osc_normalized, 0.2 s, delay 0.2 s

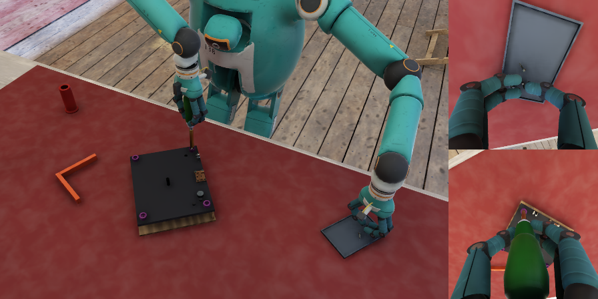R 411 24 184, 2 -1 -100, 30 95 0, 19, tips 0 -18 145, 12 19 146, -12 16 146. L 431 568 23, 0 0 -100, -39 -92 0, 4, tips 0 11 129, 12 -10 131, -12 -10 130. Base. Camera 1147 494 918, -64 -31 -70, -44 90 1

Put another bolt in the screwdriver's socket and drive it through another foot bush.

[0.000, 0.000, 0.000, 0.000, 0.000, 0.000, 0.94, 0.000, 0.000, 0.000, 0.000, 0.000, 0.000, 0.000, 0.000, 0.000, 0.078, -0.019, -0.031, -0.002, 0.002, -0.161, 0.94, 0.000, 0.000, 0.000, 0.000, 0.000, 0.000, 0.000, 0.000, 0.000, 0.000, 0.000, 0.000]
